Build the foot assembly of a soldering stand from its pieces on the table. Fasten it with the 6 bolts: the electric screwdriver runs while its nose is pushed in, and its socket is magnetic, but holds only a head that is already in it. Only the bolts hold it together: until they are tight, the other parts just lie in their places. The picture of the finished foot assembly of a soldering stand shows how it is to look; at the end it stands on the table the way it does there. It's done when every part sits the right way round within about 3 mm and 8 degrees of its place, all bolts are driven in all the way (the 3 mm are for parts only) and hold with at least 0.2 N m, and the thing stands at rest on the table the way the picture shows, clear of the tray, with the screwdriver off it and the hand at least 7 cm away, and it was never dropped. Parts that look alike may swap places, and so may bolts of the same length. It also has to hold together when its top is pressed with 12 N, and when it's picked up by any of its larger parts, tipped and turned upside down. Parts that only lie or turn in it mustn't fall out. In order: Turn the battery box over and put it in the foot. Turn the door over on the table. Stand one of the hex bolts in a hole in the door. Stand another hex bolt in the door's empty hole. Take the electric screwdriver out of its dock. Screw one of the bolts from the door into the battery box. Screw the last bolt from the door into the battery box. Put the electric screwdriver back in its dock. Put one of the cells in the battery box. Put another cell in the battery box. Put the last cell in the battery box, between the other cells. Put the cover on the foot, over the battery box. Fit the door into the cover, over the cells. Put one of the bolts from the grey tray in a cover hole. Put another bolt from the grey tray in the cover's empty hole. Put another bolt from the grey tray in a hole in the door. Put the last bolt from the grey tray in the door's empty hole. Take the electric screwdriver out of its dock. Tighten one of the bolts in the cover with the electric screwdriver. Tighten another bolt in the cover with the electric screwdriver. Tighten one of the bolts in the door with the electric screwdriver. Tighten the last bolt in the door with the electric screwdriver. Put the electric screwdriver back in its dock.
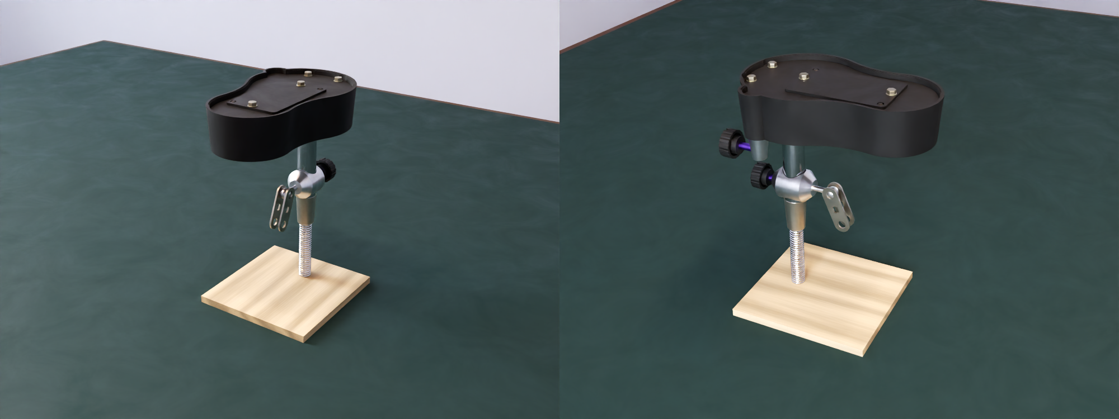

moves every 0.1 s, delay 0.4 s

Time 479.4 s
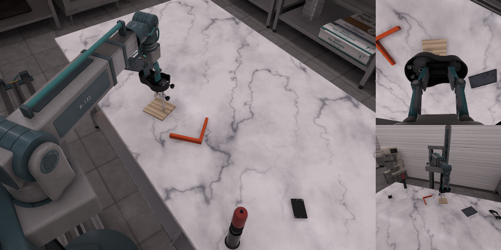C550 R461695483503600502418501557042e449637460

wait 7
R500500500500500500514
R500500500500500500505
hold
hold
hold
hold
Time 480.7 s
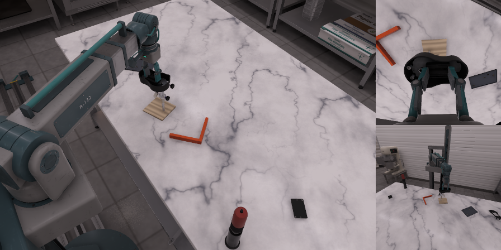C550 R461695483503600502418501557055e449637460

hold
hold
hold
hold
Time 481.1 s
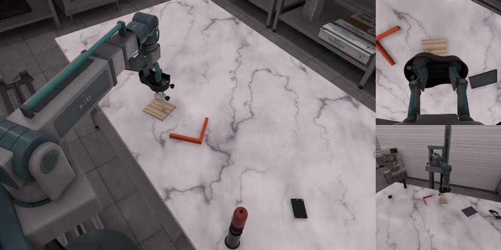C550 R461695483503600502418501557047e449637460

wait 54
R500498500
R500496500
R500493500
R500491500
R500489500
R499487502500501500497
R496485505500502500500
